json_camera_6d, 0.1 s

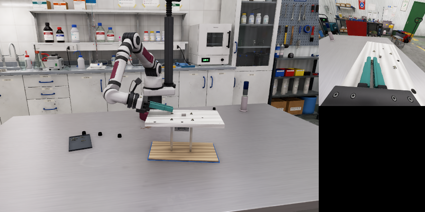R 44 14 917, 97 23 11, 4 28 -96, 6. Camera 449, -1 -96 -28
{"arm": {"position": [0.044, 0.014, 0.917], "rotation": [0.248, -0.932, -0.265, 0.039, 0.283, -0.958], "gripper": 0.006}}

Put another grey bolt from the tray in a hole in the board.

{"arm": {"position": [0.044, 0.015, 0.918], "rotation": [0.248, -0.932, -0.266, 0.039, 0.284, -0.958], "gripper": 0.000}}
